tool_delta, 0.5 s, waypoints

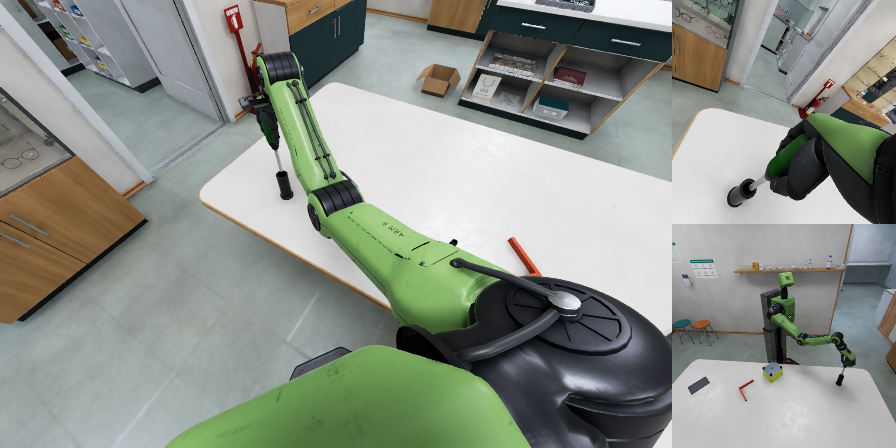R -176 423 582, 1 100 0, -54 1 84, 28, tips 16 24 124, 24 67 126, 6 67 125, -10 43 56. Base. Head -22 56. Camera 1435, 0 83 56, 100 0 0

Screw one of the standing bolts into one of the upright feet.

R506489429499500499485t503532488i497482495m500484494r500500500 B500500500 E500499
